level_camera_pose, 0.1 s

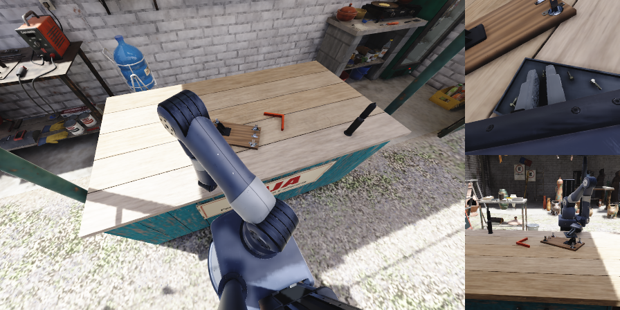R 2 692 447, 45 45 77, 86 0 -51, 13. Base. Camera 1469, 0 82 57, 100 0 0
R501673362545545577586500449013 B500500500

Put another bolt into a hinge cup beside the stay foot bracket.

R501673362545546577586500449000
